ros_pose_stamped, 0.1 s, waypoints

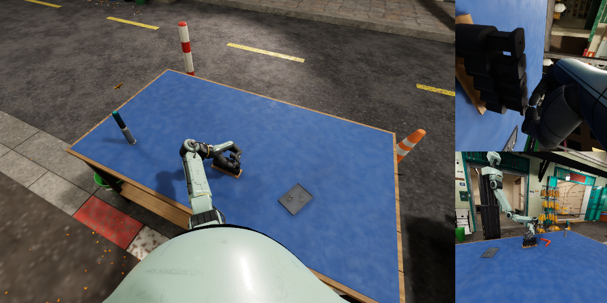R 628 -113 94, -43 -69 -58, 85 -53 0, 0, tips 22 44 128, 25 68 130, 8 52 87, -13 48 77. Base. Camera 104 -7 881, 61 -6 -79, -10 -100 0
pose: {position: {x: 0.6281, y: -0.1126, z: 0.0944}, orientation: {x: 0.778, y: 0.428, z: -0.402, w: 0.224}}
gripper: {position: 0.0000}
thumb: {thumb_x: 0.0219, thumb_y: 0.0442, thumb_z: 0.1285}
index: {index_x: 0.0246, index_y: 0.0683, index_z: 0.1305}
middle: {middle_x: 0.0082, middle_y: 0.0525, middle_z: 0.0874}
ring: {ring_x: -0.0132, ring_y: 0.0484, ring_z: 0.0769}
base: {forward: 0.0000, left: 0.0000, turn_left: 0.000}

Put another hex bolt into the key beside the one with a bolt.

pose: {position: {x: 0.6281, y: -0.1125, z: 0.0944}, orientation: {x: 0.779, y: 0.428, z: -0.401, w: 0.223}}
gripper: {position: 0.0050}
thumb: {thumb_x: 0.0219, thumb_y: 0.0388, thumb_z: 0.1285}
index: {index_x: 0.0236, index_y: 0.0744, index_z: 0.1305}
middle: {middle_x: 0.0082, middle_y: 0.0525, middle_z: 0.0890}
ring: {ring_x: -0.0132, ring_y: 0.0484, ring_z: 0.0784}
base: {forward: 0.0000, left: 0.0000, turn_left: -0.001}
